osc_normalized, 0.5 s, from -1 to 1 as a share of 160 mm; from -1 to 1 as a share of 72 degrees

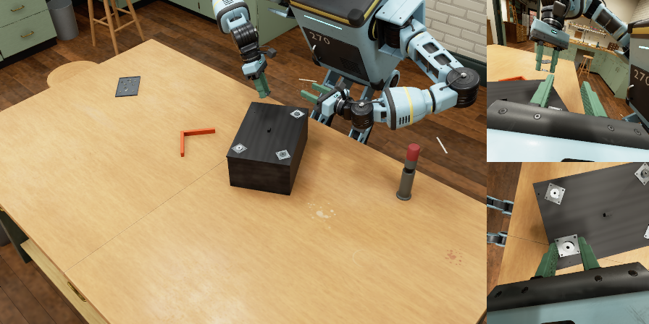R 498 10 214, -3 39 -92, 88 45 16, 36. L 434 159 252, 0 -100 0, -100 0 0, 48. Base. Camera 1552 1035 1210, -50 -55 -67, -70 71 -6

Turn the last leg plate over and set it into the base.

[0.084, -0.119, -0.116, -0.243, -0.098, 0.373, 0.53, 0.000, 0.000, 0.000, 0.000, 0.000, 0.000, 0.13, 0.000, 0.000, 0.000]
